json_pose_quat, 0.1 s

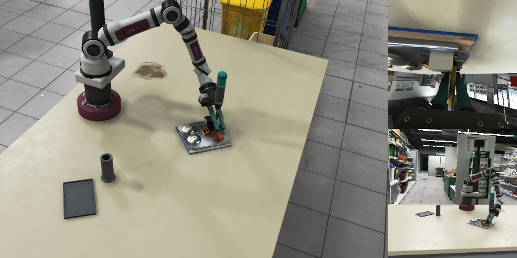R 492 53 805, 58 -65 -50, 75 66 1, 14. Camera 786 -1160 1820, -24 73 -64, 93 36 7
{"arm": {"position": [0.492, 0.053, 0.805], "rotation": [0.458, 0.357, 0.789, -0.202], "gripper": 0.014}}

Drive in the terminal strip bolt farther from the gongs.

{"arm": {"position": [0.492, 0.053, 0.804], "rotation": [0.457, 0.357, 0.789, -0.202]}}
